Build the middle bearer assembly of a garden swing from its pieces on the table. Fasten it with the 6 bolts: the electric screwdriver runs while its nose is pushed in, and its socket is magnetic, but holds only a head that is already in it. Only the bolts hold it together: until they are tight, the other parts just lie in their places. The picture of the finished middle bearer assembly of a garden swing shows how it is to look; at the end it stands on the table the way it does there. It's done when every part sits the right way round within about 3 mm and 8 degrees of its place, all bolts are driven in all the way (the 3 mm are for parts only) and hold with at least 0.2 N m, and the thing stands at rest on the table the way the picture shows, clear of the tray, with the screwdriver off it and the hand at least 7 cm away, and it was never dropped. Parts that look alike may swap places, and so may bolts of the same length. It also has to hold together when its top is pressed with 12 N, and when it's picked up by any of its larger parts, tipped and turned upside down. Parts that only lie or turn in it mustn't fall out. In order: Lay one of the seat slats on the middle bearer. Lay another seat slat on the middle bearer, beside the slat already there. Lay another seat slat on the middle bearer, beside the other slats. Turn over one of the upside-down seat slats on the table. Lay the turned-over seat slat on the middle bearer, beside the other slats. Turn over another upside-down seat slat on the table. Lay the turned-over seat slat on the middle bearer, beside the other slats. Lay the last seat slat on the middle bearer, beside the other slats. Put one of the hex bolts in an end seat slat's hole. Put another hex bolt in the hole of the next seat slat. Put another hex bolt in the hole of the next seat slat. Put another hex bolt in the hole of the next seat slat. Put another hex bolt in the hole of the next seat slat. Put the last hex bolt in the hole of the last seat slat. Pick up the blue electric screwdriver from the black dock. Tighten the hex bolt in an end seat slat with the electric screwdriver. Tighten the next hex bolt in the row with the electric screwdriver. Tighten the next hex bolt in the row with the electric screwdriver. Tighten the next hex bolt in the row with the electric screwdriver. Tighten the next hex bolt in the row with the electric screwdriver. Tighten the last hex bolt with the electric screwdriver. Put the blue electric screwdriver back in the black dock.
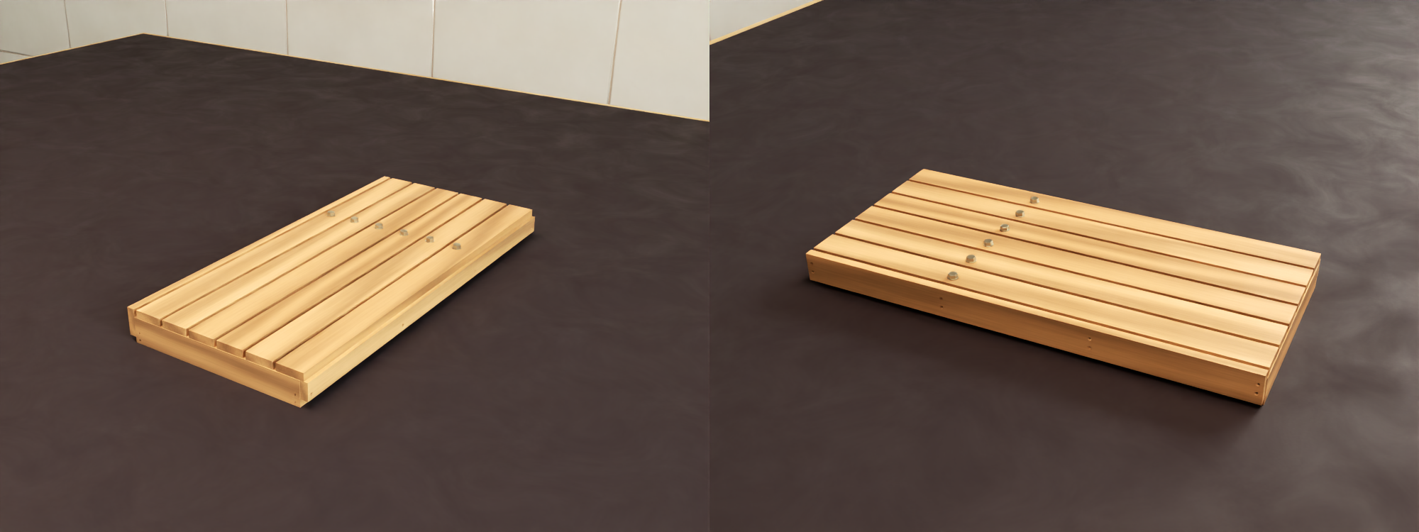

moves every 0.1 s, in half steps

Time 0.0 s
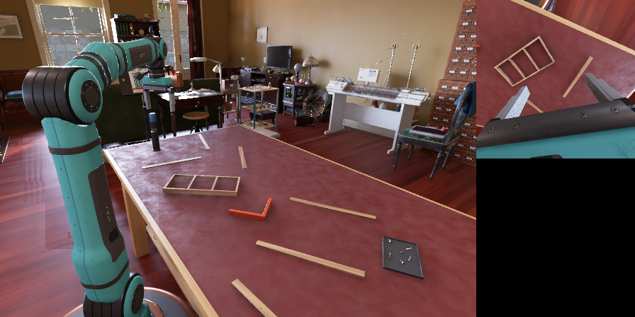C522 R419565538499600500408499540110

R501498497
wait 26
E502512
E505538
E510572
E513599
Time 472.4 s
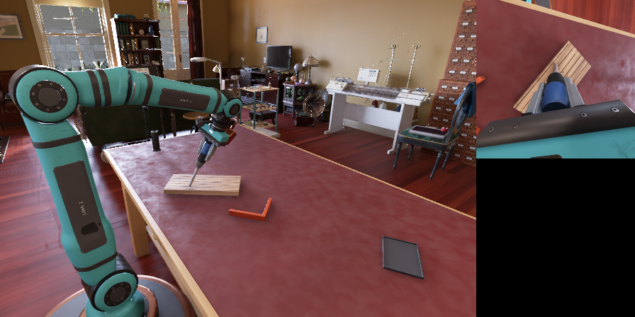C522 R464604506456590504429462560035

R476464531500500497500
R462462554500500494500
R450464571499502493500
R438468588499502493500
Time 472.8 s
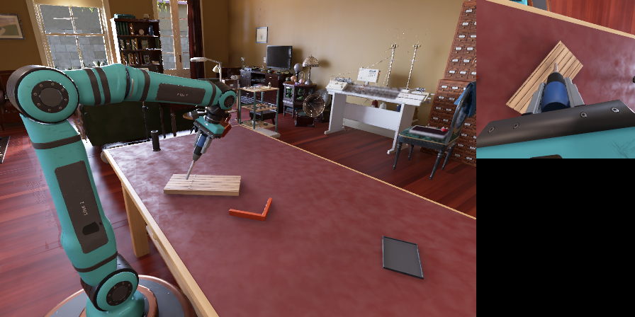C522 R460599512458591504428464560035

R435470596499504490500
R433472601501502492500
R432472602499502490500
R430476603501502492500
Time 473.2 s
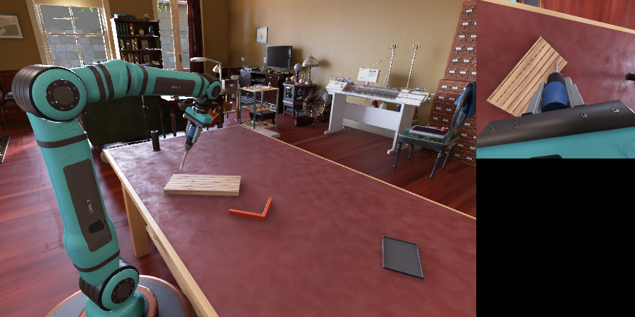C522 R449594528464593503427469561035

R430476606499504490500
R430476606501504492500
R432476605499502490500
R432476605501502492500
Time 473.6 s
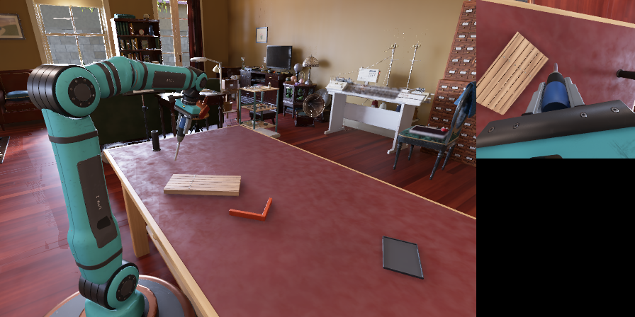C522 R435590549470595503426475563035

R434476604501502492500
R432474605501502492500
R432472605499502490500
R429474605499502490500
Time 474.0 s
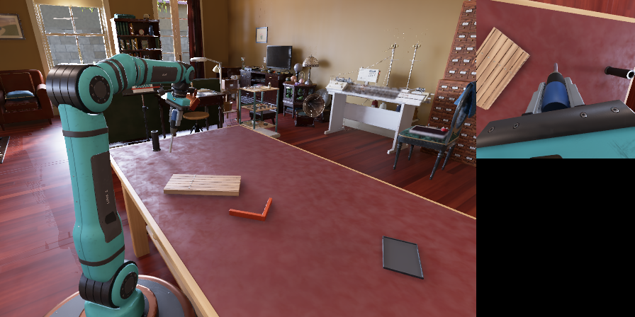C522 R425587565475597503426479563035

R431476604499502490500
R431476604499502490500
R432474606499502490500
R431472604501500492500
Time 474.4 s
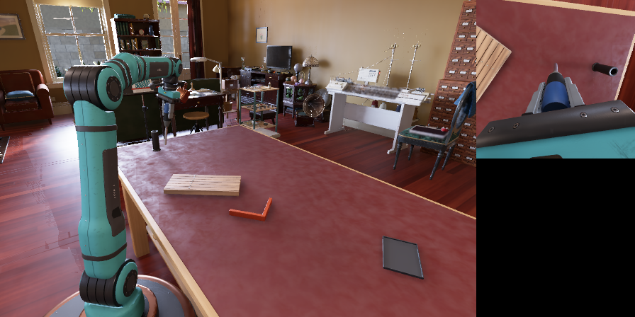C522 R412583586483598502425486565035

R431474604501500492500
R431474604501500492500
R434478604499502490500
R432478603499502490500
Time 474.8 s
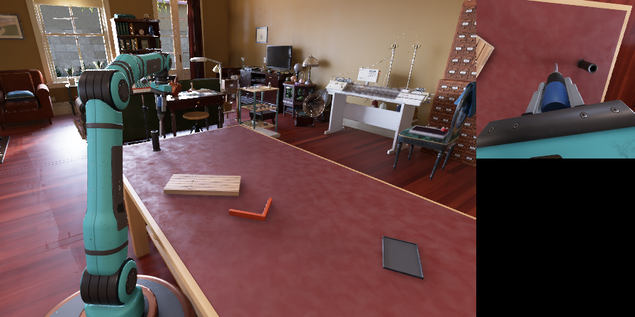C522 R401579602488599502424490565035

R433478600499502490500
R432476599499500490500
R434478597499500490500
R435484590501500492500
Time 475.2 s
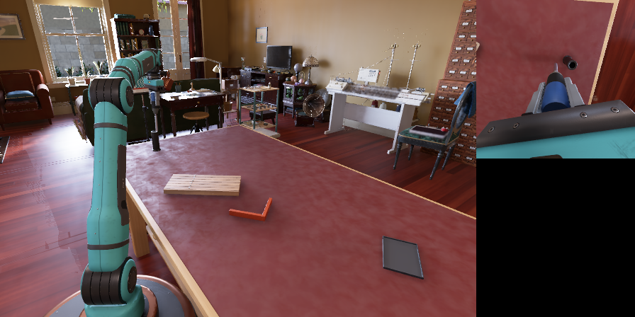C522 R388576623495600501424496565035

R445494577499500493500
R461508555500500494500
R478524535
R490536516
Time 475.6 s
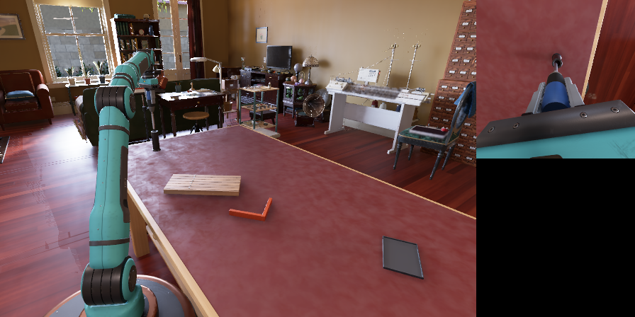C522 R380577635499600500424499565035

R498544504
R502552499
R503560497
R502568499
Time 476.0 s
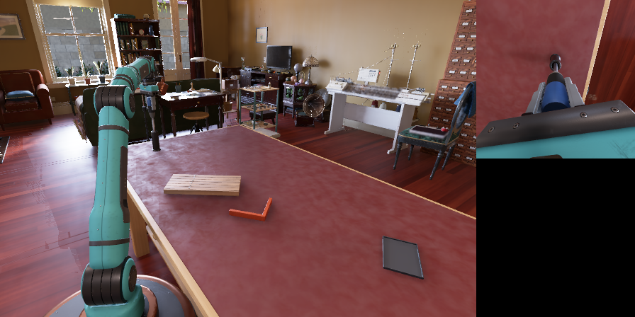C522 R379587635499600501424499565035

R500574500
R500574497
R502566496
R502552496
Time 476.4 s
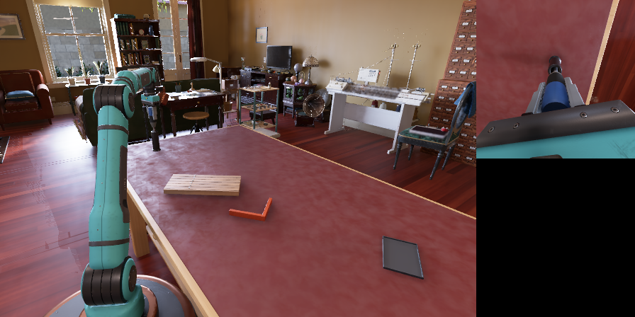C522 R379599636499600500424499565035

R500538497
R500526497
R500514497
R502506496
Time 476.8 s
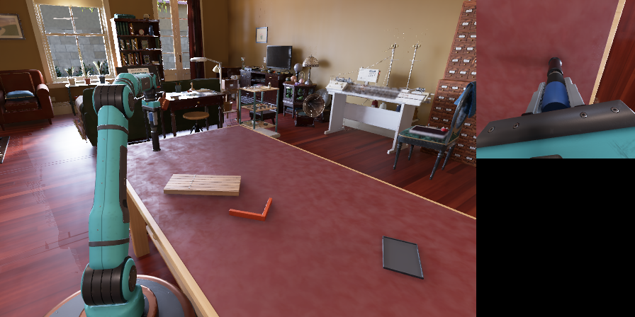C522 R379607636499600501424499565035

hold
R500498497
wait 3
R502496499
hold
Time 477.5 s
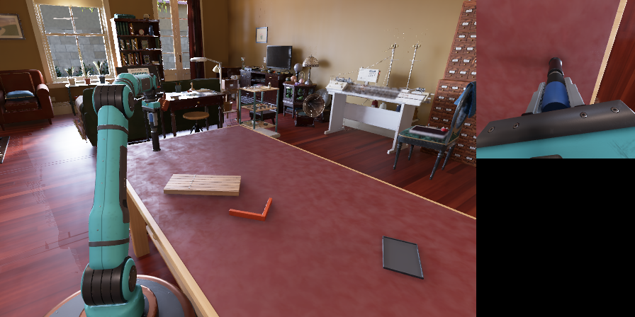C522 R379608635499600500424499565035

hold
hold
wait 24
R500496497500500500507
hold
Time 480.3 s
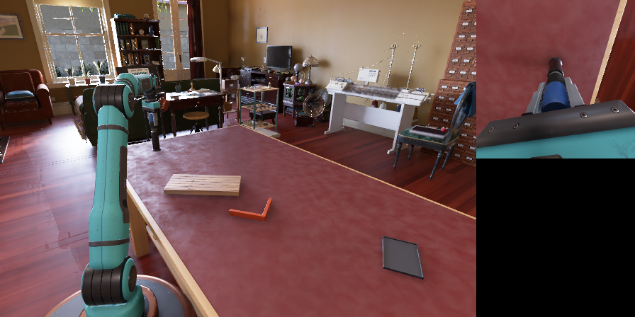C522 R379608635499600500424499565035

R500496497500500500521
R500486497
R500470497
R500438497
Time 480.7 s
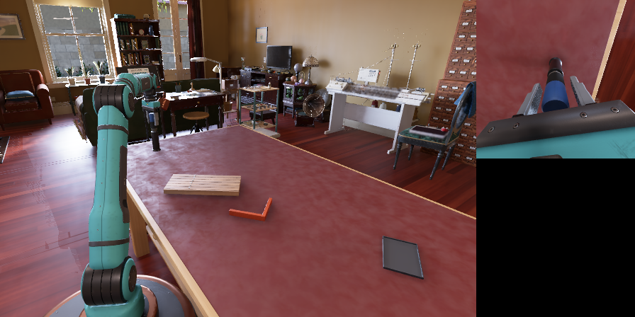C522 R379606635499600500424499565056

R500408497
R502388499
R504384499
R504404499
